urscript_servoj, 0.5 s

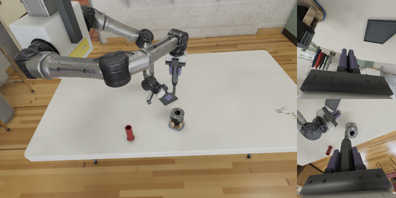R joints 94 8 -95 69 95 -88 -28, 599 12 376, 0 -2 -100, 100 -2 0, 32. L joints 61 22 -102 91 15 -76 -62, 561 90 106, 67 17 -72, -40 91 -15, 5. Torso joints 439. Base. Camera 669 -725 940, -20 67 -72, 97 23 -6
servoj([1.6450, 0.1320, -1.6636, 1.2003, 1.6620, -1.5436, -0.4838]) # right
rq_move(168) # right
servoj([1.0671, 0.3821, -1.7794, 1.5857, 0.2691, -1.3316, -1.0752]) # left
rq_move(242) # left
set_torso([0.439])
set_base([0.000, 0.000, 0.0000])

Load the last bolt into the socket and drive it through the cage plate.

servoj([1.6667, 0.0734, -1.6409, 1.1428, 1.6759, -1.5743, -0.4807]) # right
rq_move(228) # right
servoj([1.1065, 0.1893, -1.9630, 1.4862, -0.1947, -1.6239, -1.0591]) # left
rq_move(255) # left
set_base([0.000, 0.000, -0.0003])
